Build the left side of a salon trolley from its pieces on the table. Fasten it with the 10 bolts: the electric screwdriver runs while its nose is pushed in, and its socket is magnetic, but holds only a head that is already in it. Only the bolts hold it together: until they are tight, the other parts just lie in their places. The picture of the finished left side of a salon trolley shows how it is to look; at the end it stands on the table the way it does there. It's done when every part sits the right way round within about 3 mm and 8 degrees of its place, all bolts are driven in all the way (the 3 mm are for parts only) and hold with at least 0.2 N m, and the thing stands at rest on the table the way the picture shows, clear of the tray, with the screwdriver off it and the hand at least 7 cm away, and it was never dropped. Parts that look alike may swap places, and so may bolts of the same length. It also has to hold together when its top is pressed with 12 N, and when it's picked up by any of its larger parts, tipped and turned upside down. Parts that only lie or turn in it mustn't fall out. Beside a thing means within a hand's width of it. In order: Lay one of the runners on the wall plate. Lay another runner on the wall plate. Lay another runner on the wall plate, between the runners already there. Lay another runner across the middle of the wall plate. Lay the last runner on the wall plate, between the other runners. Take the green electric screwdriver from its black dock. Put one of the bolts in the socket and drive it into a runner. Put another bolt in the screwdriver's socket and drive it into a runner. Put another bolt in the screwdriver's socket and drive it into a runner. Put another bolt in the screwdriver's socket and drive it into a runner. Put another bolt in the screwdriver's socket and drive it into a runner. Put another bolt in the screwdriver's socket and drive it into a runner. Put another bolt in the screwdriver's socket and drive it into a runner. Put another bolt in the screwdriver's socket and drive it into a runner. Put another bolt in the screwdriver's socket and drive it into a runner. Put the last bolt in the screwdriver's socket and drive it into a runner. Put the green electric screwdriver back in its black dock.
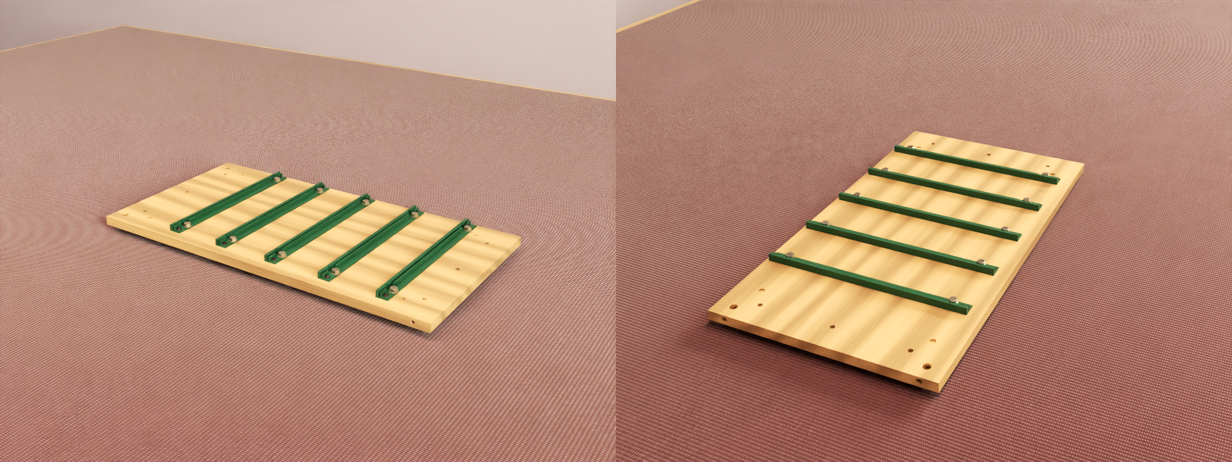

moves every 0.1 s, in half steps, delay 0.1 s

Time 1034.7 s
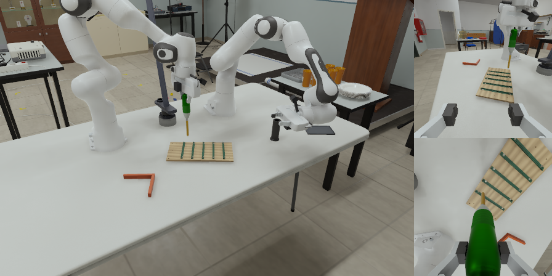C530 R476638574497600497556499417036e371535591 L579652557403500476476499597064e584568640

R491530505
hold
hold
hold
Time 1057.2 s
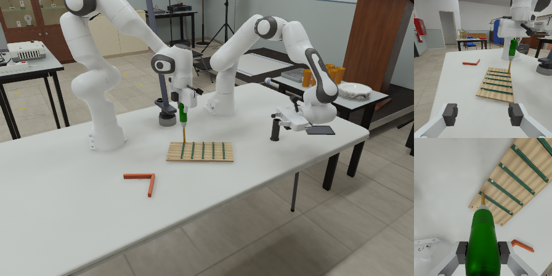C530 R473649576496600497556500417036e376534589 L579652557403500476476499597064e584568640

R500506500
hold
hold
R497506500
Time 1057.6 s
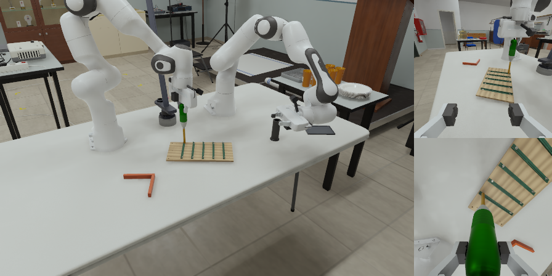C530 R473649576496600497556500417036e376534589 L579652557403500476476499597064e584568640

hold
hold
R500506500
hold
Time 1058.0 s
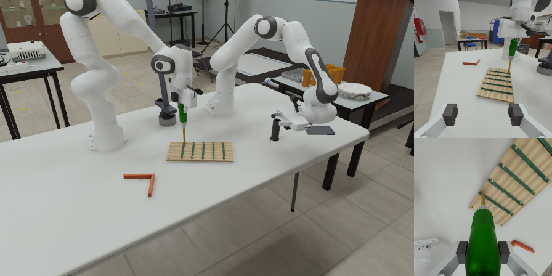C530 R473649575496600497556500417036e376534589 L579652557403500476476499597064e584568640

hold
hold
R498506501
hold
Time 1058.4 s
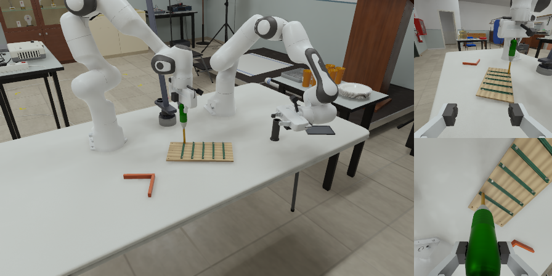C530 R473650575496600497556500417036e377534589 L579652557403500476476499597064e584568640

hold
hold
hold
hold
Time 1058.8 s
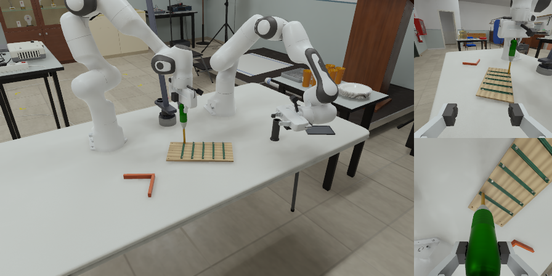C530 R473650576496600497556500417036e377534589 L579652557403500476476499597064e584568640

hold
hold
Re503498482
hold
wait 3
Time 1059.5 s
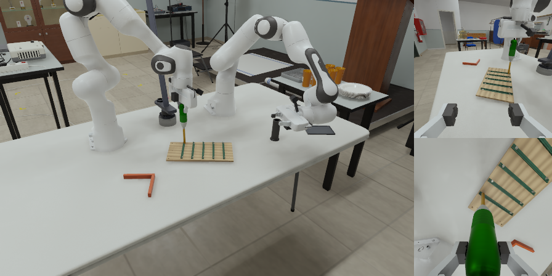C530 R473650576496600497556500417036e377534587 L579652557403500476476499597064e584568640

hold
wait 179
R499502498 L499482498
R502496499 L496458498497500500500
R517496504496500511500 L492450499479498494500
